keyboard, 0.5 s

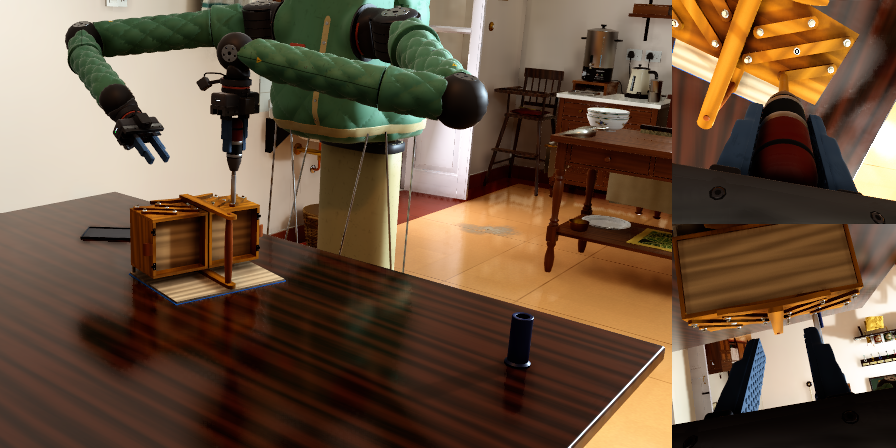R -416 394 1924, 61 56 -57, 68 0 73, 33. L -214 333 1800, -1 100 0, 60 1 80, 35. Camera 631, 1 27 96, 100 -5 0

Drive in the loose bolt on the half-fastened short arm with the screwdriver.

L> f1 s1 x10
